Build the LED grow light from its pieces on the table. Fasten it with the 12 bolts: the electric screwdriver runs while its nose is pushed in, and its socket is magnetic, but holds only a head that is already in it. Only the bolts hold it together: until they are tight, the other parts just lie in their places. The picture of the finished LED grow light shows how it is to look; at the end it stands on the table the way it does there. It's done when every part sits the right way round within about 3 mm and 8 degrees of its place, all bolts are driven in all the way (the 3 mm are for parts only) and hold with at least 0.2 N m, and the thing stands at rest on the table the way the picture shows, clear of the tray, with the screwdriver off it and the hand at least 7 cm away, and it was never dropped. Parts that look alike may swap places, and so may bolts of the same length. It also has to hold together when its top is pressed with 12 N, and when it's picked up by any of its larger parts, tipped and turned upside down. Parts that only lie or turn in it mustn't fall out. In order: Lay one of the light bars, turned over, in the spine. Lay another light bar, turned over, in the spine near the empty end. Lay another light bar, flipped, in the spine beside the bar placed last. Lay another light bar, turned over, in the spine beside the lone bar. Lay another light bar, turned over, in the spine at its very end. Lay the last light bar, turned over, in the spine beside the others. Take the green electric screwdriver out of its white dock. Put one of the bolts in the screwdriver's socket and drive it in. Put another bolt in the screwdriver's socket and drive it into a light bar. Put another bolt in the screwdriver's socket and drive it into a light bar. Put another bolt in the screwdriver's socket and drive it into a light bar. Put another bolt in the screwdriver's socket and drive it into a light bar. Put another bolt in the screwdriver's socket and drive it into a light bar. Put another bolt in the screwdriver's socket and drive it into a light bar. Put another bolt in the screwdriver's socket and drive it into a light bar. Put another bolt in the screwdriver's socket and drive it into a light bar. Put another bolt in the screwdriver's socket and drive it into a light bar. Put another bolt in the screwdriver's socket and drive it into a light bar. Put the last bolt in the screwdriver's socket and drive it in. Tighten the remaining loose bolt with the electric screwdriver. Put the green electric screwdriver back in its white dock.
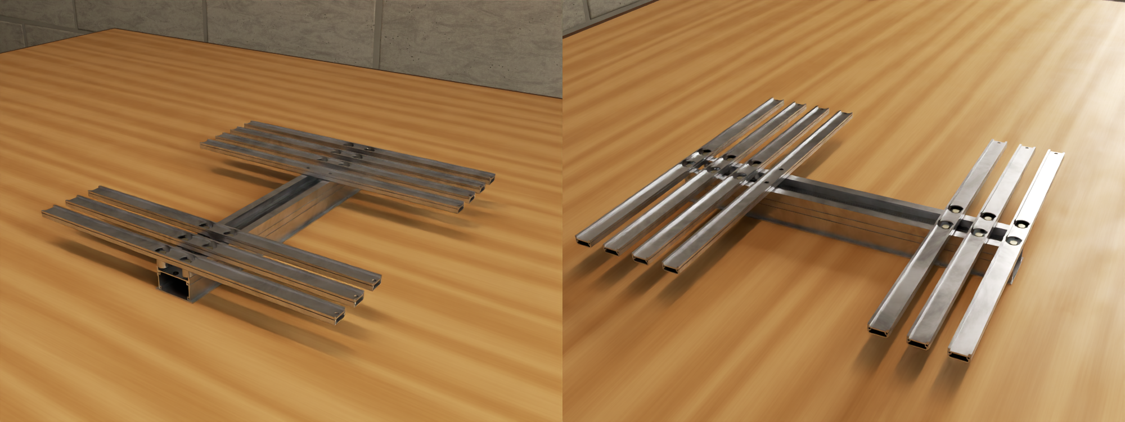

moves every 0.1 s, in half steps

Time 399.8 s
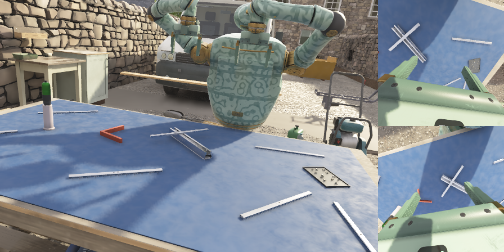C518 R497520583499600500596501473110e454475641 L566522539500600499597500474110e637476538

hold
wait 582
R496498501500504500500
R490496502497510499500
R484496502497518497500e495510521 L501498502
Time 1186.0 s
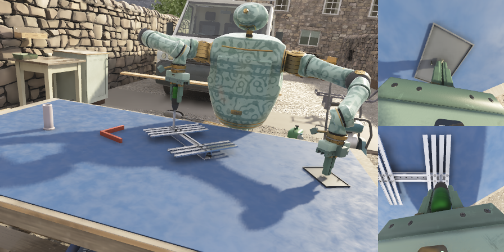C518 R491570559501600499429501571034e448506616 L639609483500600499592500539002e678528538

L478442511501496504500
L456446519503490507500
L429462527506486510500
L406480534508484514500e480496486
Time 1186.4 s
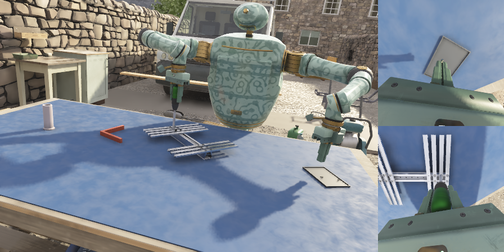C518 R491570559501600499429501571034e448506616 L629597486495600500589504545002e678525538

R498502501 L396494540506482517500
L392498542506480517500
R501502502 L391498544509480518500
L392498542509480518500
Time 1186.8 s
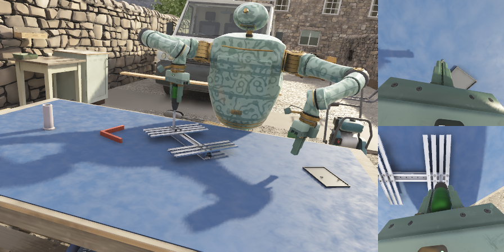C518 R491570559501600499429502571034e448506616 L607596495483599505581511558002e672527534

L390500543509480518500
L392500542511480517500
L392500542511480517500
L390500543511480517500
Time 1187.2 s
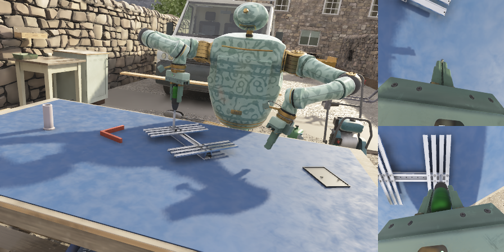C518 R491570559501600499429502571034e448506616 L583596504471595509570515570002e663532530

L393500544511480517500
L393500544513482516500
L394498541512482515500
L392498542512482515500
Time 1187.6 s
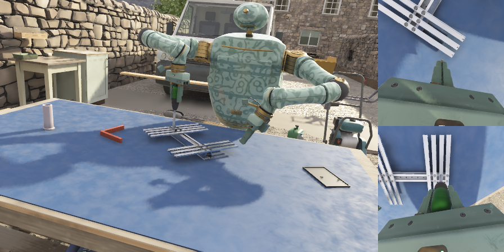C518 R491570559501600499429502571034e448506616 L563596512460591512559515579002e651538528

L392498542513482516500
L391498540515482516500
L391498540515482516500
L394498541515482516500
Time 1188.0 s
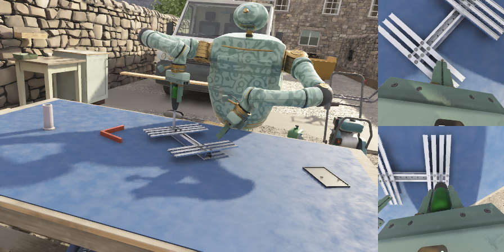C518 R491570559501600499429502571034e448506616 L540596521449585516546511588002e636545528

L394500543515482516500
L394498541517482515500
L399500539516484513500
L409504535514486514500
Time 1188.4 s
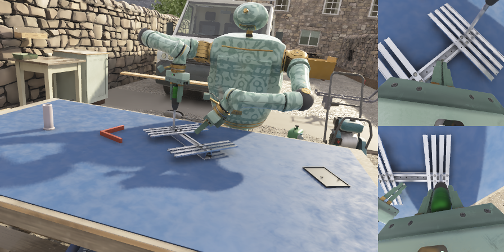C518 R491570559501600499429502571034e448506616 L515596531438576519533503594002e620552532

L433516526511490511500
L459526516507494506500
L481530505
L494530500
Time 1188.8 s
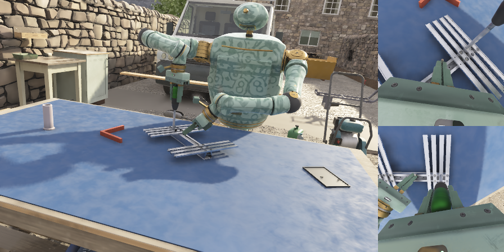C518 R491570559501600499429502571034e448506616 L504600535433572521528499596002e611556537

L500522500
L502512499
L502504499
hold
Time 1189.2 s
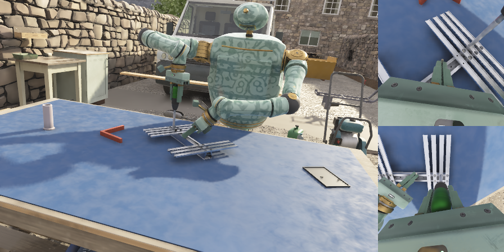C518 R491570559501600499429502571034e448506616 L504603535433571520528499596002e611558538

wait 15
R500500500
R500496500
R500492500
R501486502
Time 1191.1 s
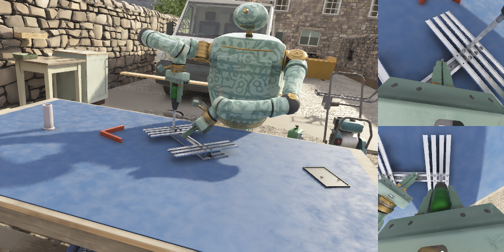C518 R491569559501600499429502571034e448506616 L504603535433571520528499596002e611558538

R501482502
R501482502
R500472500
R500458500
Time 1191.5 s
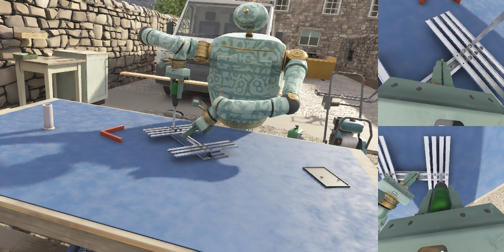C518 R491564559501600499429502571034e448504616 L504603535433571520528499596002e611558538

R495458493495502493500 L500500500
R490472487489502483500e489500528 L500498500
R483494472481502469500 L500490500
R476510460474502454500 L503484501
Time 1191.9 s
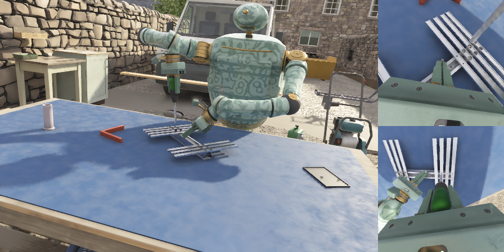C518 R488561554518598489432521570034e446505622 L504602535433572520528499596002e611558537

R473516457472504449500 L503484501
R473518463472504451500 L501490502
R483518472480504465500
R495520482488502481500
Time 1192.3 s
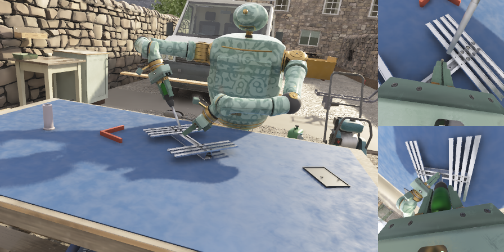C518 R483565547546585473445551566034e443516631 L504600535433572520528499596002e612557536

R505514490495502491500 L501498502
R505508496497500497500
R503504501 L501496502
hold
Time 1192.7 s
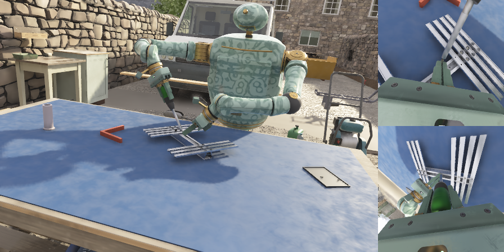C518 R484567546548583471446553565034e443517631 L504600535433572520528499596002e612557536

hold
R503496501
hold
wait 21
R501498502498498501500
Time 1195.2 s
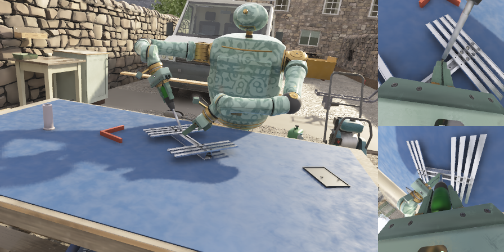C518 R484567546548583471446553565034e443517631 L504600535433572520528499596002e612557536

R501498502491486504500
R503498501486476508500
R503498501484472508500
R503498501486476508500
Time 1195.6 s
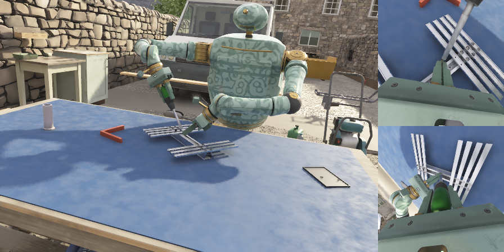C518 R485568546548583471433556549034e443518631 L504600535433572520528499596002e612557536

R503500501491486505500
R503502501
R503502501
R503500501
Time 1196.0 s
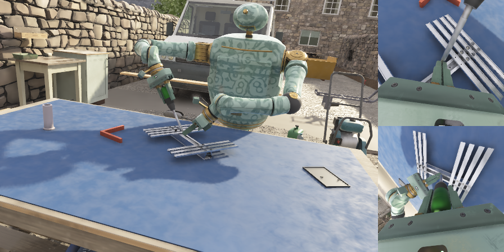C518 R485568546548583471430556545034e443518631 L504600535433572520528499596002e612557536

hold
R502498499
R501498497
R500498496
R499498492504496499500
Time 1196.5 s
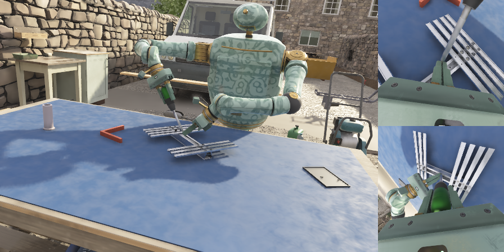C518 R485568545548583472430556545034e443518630 L504600535433572520528499596002e612557536

R498496488508494499500
R499496487511494500500
R501496487511494500500
R501498487511494500500
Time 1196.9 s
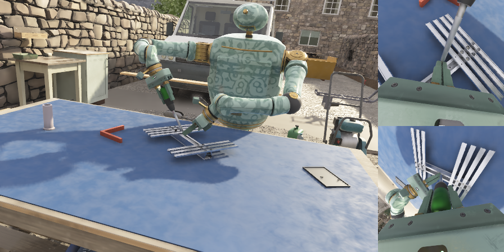C518 R484568543549584479429553546034e444517624 L504600535433572520528499596002e612557536

R500498489508496499500
R500500496504498499500
R502500499
hold
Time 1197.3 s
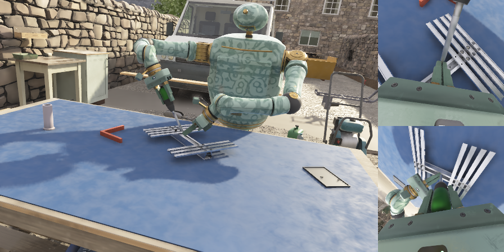C518 R484568541551585485428551547034e445517620 L504600535433572520528499596002e612557536

hold
hold
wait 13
R501500502496492501500e502494499
R500500500488482502500
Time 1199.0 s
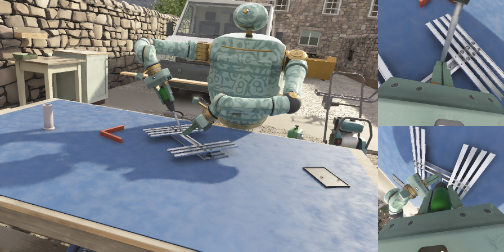C518 R484568541551585485426552542034e445516620 L504600535433572520528499596002e612556536

R501500502484474504500
R501500502482470505500
R502500499481468505500
R502498499481466505500
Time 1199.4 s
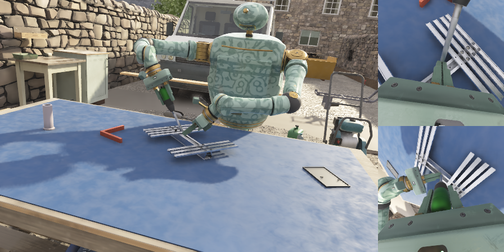C518 R484568541551585485417553517034e445516620 L504600535433572520528499596001e612556537

R501498502481466505500
R501498502481468505500
R501498502479468506500
R503498501481466505500
